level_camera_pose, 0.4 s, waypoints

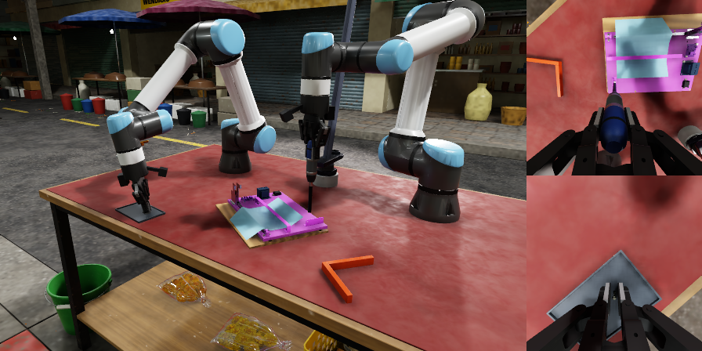R -377 452 1075, 17 98 2, 14 0 -99, 10. L 134 239 956, 0 100 -1, -36 0 93, 29. Camera 482, 0 31 95, 100 0 0
R406613519517598502514500401010 L534560489500600499464500593029

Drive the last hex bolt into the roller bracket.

R406614519517598502514500401005 L534560489500600500464500593000
